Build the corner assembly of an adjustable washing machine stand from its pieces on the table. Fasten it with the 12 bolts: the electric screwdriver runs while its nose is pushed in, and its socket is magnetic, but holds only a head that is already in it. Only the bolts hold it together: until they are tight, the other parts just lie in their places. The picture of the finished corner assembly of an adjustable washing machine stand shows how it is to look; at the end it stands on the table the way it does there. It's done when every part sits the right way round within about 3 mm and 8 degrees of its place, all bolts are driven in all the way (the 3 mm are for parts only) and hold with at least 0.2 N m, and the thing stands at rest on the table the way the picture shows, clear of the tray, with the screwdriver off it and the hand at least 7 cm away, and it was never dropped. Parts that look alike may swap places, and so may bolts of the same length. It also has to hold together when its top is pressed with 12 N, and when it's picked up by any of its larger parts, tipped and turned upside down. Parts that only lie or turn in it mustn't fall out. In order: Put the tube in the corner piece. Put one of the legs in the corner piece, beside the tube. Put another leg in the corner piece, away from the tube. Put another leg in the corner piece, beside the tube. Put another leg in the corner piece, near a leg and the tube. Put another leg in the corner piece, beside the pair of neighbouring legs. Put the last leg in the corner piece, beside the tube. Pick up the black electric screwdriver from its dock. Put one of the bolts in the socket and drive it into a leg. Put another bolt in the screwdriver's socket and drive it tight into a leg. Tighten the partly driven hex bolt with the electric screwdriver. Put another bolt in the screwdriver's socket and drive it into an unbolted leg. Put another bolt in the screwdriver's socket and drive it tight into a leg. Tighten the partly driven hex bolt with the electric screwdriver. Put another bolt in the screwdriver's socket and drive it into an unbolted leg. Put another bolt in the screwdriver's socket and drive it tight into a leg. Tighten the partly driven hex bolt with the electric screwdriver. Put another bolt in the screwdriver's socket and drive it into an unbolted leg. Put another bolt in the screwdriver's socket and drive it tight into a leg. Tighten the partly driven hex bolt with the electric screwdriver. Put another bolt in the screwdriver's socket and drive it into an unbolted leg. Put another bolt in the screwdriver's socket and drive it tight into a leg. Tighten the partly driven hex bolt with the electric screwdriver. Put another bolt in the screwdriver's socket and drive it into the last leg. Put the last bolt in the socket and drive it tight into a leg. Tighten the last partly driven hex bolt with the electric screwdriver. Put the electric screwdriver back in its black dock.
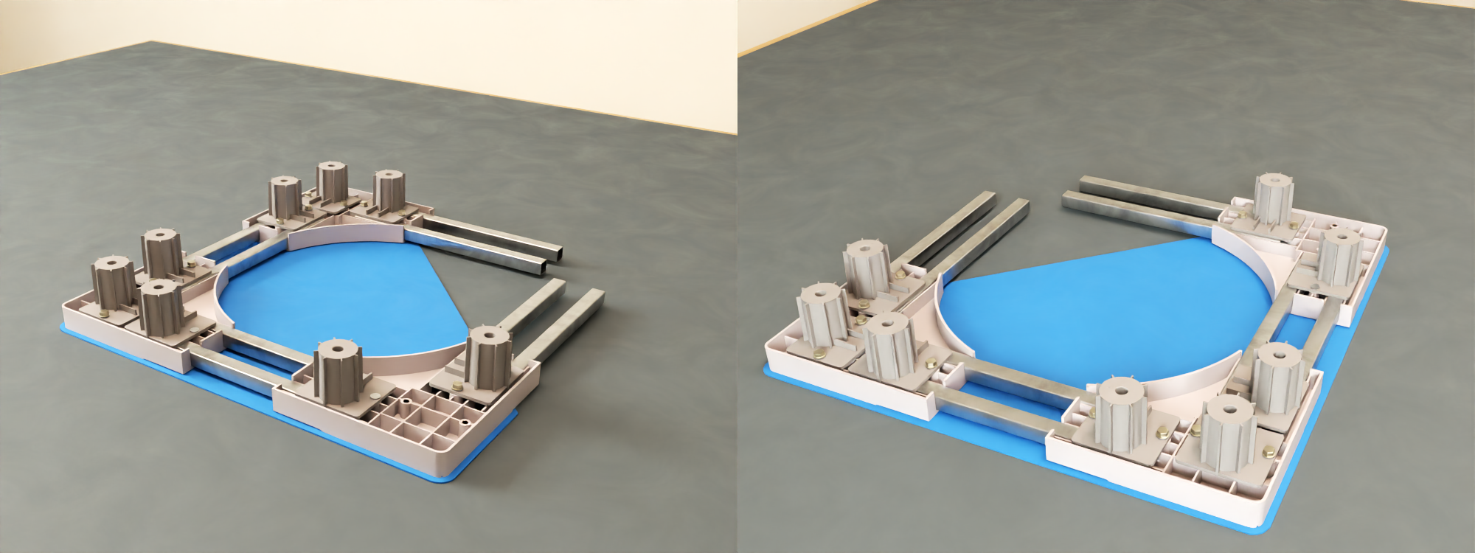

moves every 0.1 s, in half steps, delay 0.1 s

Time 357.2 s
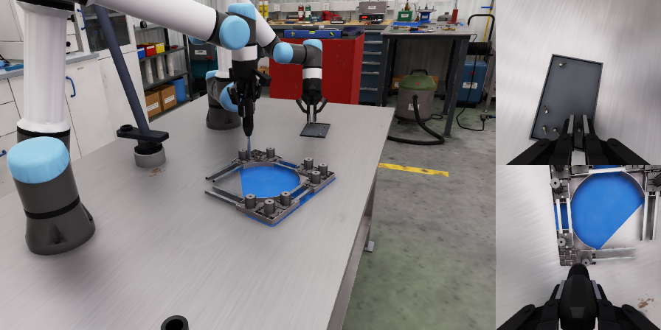C525 R496585528500600501430501429034 L559622604496594466401501514009

R509484467 L501512502493500500500
R496494462 L500510500
R477496469 L500508500
R468498485 L500506500
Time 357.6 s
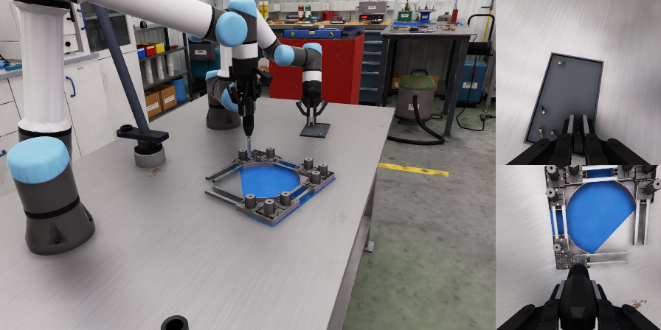C525 R496583521500600502430501429034 L559624605496592461401501514009

R468502499
R477502506
hold
hold
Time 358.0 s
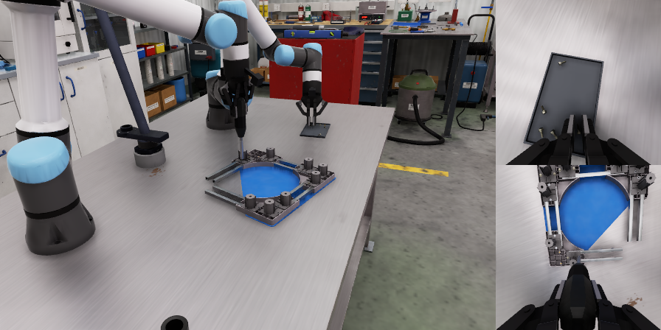C525 R490583521500600501430501429034 L559624605496592461401501514010

L500506500500500500495
L500506500500500500495
L500506500500502500492
hold
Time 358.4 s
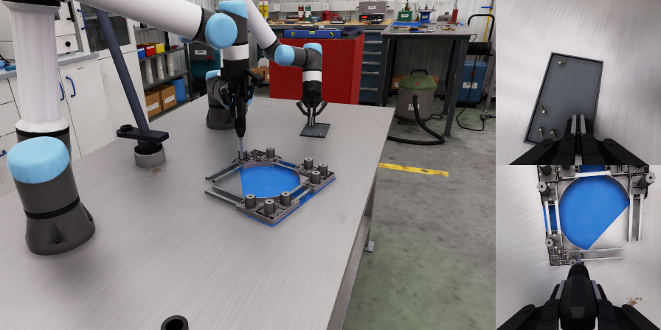C525 R490583521500600501430501429034 L559624605495592461401501514002

hold
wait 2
L499496498
L499484498
L499482498
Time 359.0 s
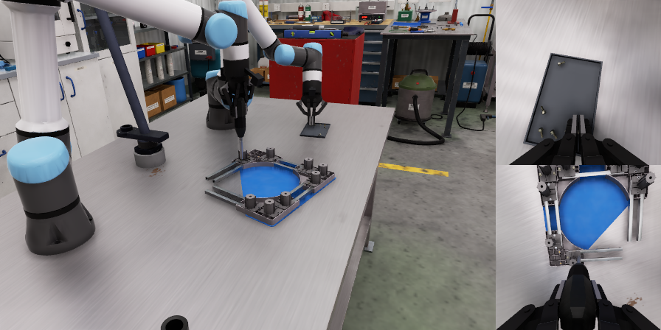C525 R490583521500600501430501429034 L559623605495592461401501515002

L500490500
hold
hold
hold
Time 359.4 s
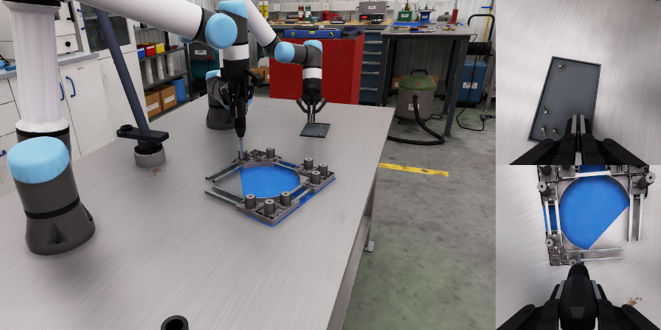C525 R490583521500600501430501429034 L559621605495592461401501515002

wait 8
R499504498
R497506499500486500500
R497504499500460500500
R499500498500438500500
